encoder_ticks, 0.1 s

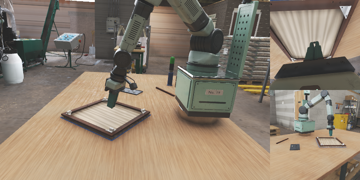R joints -36 49 -19 117 25 8 26, 440 91 84, 21 -11 -97, 45 89 -1, 6. Camera 373 879 396, -4 -96 -29, -100 3 5
1642,2606,1833,3374,2330,2143,2347,6

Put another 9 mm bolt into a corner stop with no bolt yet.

1643,2623,1857,3266,2324,2307,2352,0
